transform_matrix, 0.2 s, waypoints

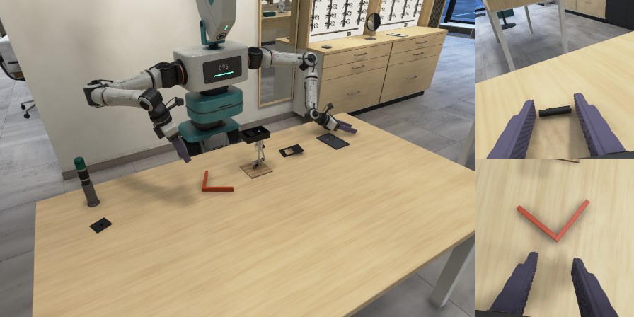R 400 -343 190, 3 33 -94, 100 -8 0, 47. L 421 644 18, 41 83 -38, 89 -45 0, 53. Base. Camera 1342 -708 784, -71 46 -53, 56 83 -3
right matrix: 0.074 0.997 0.028 0.400 0.940 -0.079 0.332 -0.343 0.333 0.002 -0.943 0.190; gripper: 0.047
left matrix: 0.170 0.895 0.413 0.421 0.345 -0.447 0.825 0.644 0.923 0.003 -0.385 0.018; gripper: 0.053
base: 0.000 0.000 0.000

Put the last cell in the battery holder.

right matrix: 0.074 0.997 0.028 0.399 0.940 -0.079 0.332 -0.343 0.334 0.002 -0.943 0.190
left matrix: 0.171 0.895 0.411 0.420 0.350 -0.445 0.824 0.644 0.921 0.003 -0.390 0.014
